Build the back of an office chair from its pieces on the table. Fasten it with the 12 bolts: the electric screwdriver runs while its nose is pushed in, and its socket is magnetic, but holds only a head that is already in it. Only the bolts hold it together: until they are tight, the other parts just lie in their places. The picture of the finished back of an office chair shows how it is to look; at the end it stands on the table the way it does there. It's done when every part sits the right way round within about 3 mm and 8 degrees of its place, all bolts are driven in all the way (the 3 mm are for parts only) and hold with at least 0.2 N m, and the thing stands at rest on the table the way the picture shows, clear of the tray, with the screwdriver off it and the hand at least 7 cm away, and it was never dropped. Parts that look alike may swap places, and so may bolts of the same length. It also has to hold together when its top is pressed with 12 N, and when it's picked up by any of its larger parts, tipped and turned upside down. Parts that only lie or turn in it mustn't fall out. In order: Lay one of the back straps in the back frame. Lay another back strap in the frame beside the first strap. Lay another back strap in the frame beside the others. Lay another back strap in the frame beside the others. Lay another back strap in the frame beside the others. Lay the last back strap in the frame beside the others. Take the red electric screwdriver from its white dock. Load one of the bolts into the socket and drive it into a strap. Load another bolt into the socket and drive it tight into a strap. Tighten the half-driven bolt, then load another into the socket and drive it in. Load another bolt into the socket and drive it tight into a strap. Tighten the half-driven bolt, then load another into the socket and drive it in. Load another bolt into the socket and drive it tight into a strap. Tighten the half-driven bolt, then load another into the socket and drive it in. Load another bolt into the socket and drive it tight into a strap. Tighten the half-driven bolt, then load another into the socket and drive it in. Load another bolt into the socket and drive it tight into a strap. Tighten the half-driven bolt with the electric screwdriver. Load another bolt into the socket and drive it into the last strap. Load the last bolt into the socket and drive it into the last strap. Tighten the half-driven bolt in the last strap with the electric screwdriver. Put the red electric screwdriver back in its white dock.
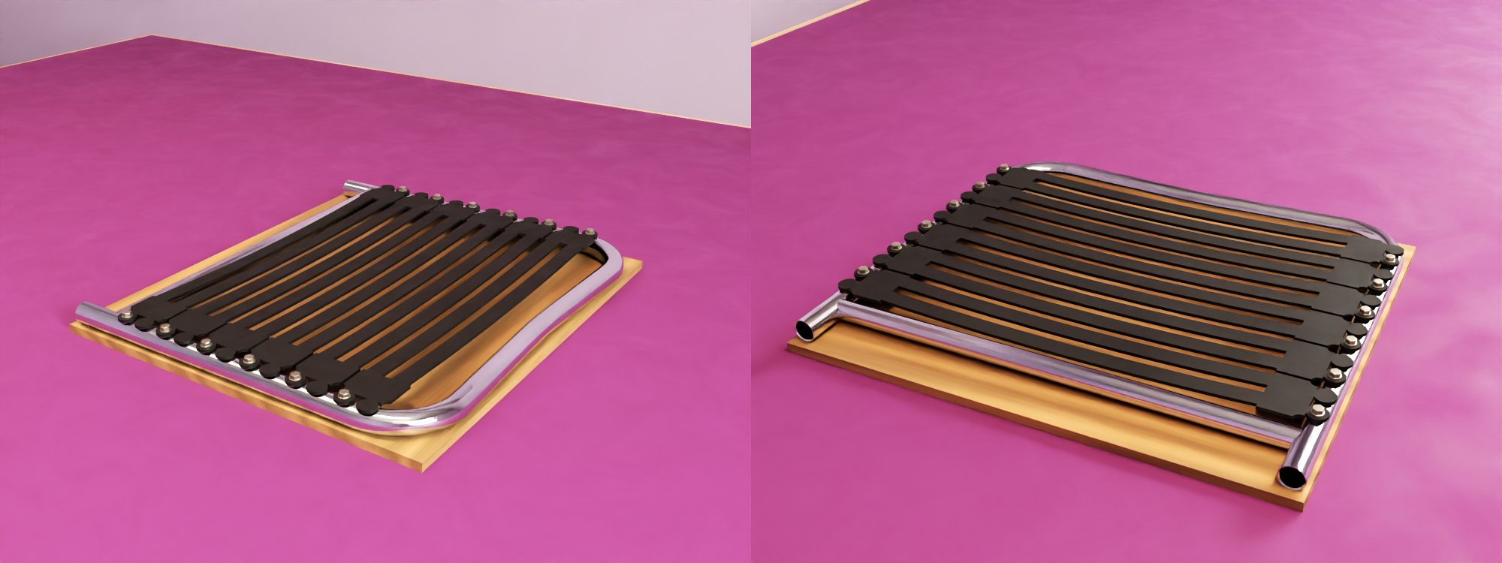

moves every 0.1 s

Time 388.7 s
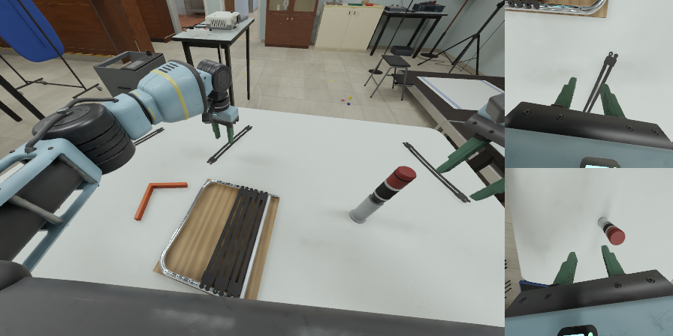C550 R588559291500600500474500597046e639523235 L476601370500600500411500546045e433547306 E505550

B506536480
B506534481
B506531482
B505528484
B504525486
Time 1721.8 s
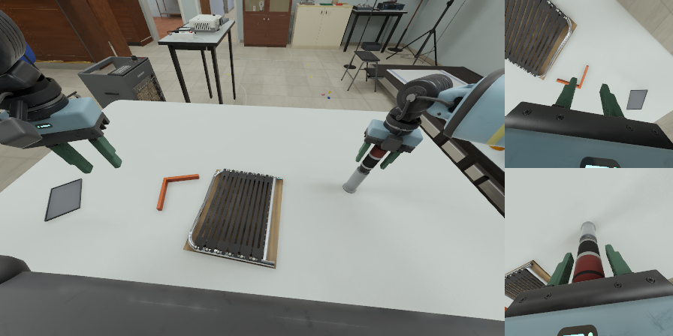C550 R593599337499600497590500457060e622531268 L424566307501600500403500474044e364536265 E505550

R500488500
R501476500
R501463500
R500455500
R499451500
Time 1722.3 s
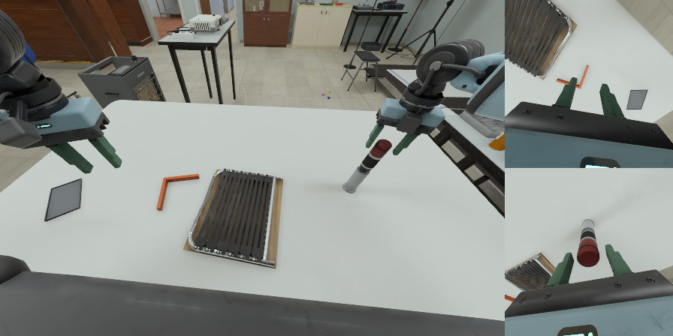C550 R593581337499600497590500457060e622526267 L424566307501600500403500474044e364536265 E505550

R500455500
R500465500
R500476500
R500488500e497492499
hold
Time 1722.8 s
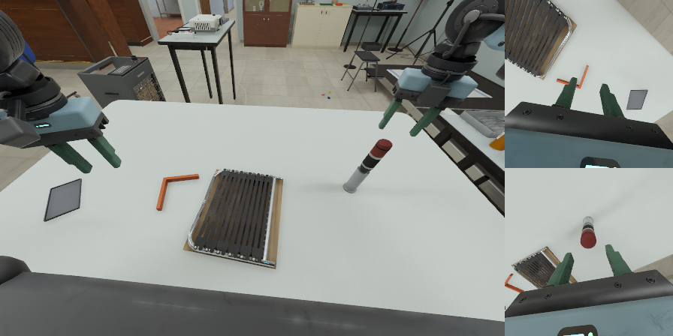C550 R593567337499600497590500457060e620519266 L424566306500600500403500474044e364535265 E505550

hold
hold
hold
hold
hold
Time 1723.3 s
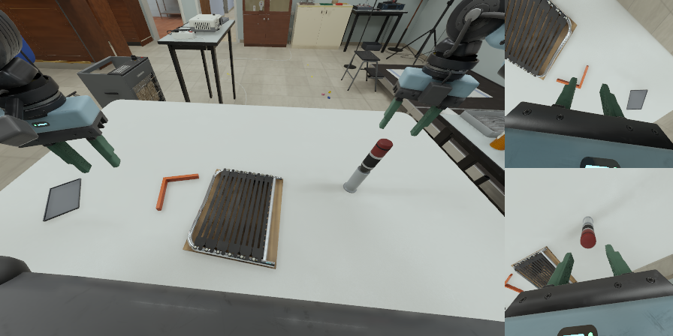C550 R593566337499600497590500457060e620518266 L424565306501600500403500474044e364536265 E505550

hold
hold
hold
hold
hold
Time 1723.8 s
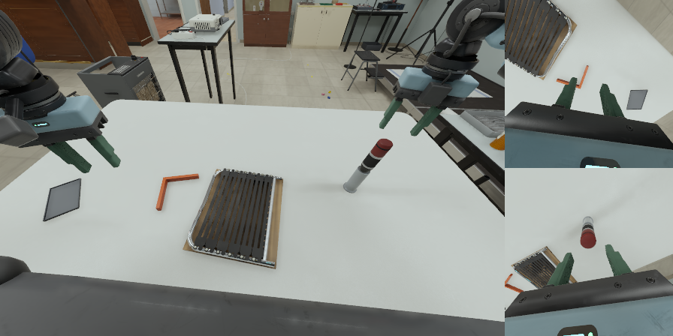C550 R593566337499600497590500457060e620518266 L424565306501600500403500474044e364536265 E505550

done
